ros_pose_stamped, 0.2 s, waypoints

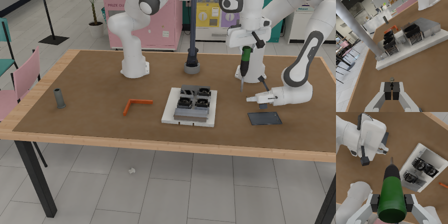R 453 268 353, 1 1 -100, 44 -90 0, 37. L 456 309 98, -1 -98 -20, -87 11 -49, 2. Camera 1746 107 939, -80 -12 -59, -13 99 -3
right_pose: {position: {x: 0.4532, y: 0.2683, z: 0.3531}, orientation: {x: -0.974, y: -0.227, z: -0.006, w: 0.003}}
right_gripper: {position: 0.0368}
left_pose: {position: {x: 0.4561, y: 0.3088, z: 0.0984}, orientation: {x: 0.383, y: -0.671, z: 0.548, w: 0.320}}
left_gripper: {position: 0.0022}

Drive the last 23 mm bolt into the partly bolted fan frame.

right_pose: {position: {x: 0.4531, y: 0.2683, z: 0.3547}, orientation: {x: -0.974, y: -0.227, z: -0.006, w: 0.003}}
right_gripper: {position: 0.0000}
left_pose: {position: {x: 0.4537, y: 0.3071, z: 0.1007}, orientation: {x: 0.423, y: -0.625, z: 0.540, w: 0.373}}
left_gripper: {position: 0.0043}
